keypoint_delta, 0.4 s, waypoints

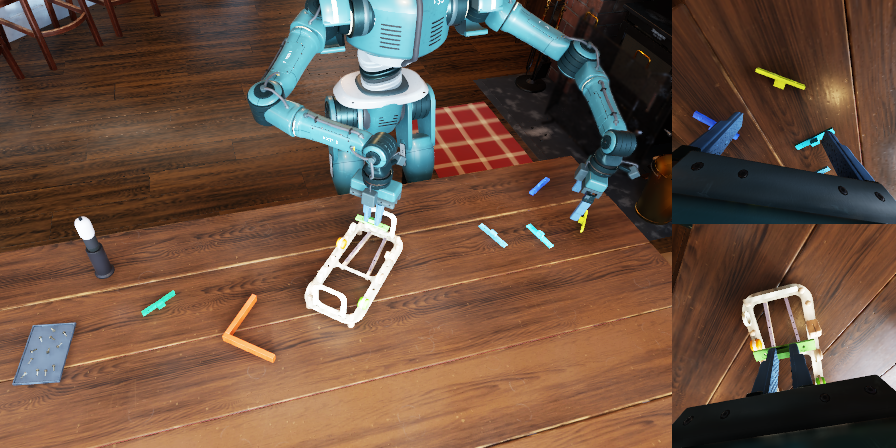R 111 922 905, 0 100 0, 89 0 -46, 17. L 679 989 1046, -13 99 5, -34 0 -94, 110. Base. Camera 1074, 2 72 69, 100 -2 0

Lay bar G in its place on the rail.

R500500500515500492485500507 L539514501519502494543502484 B500500500
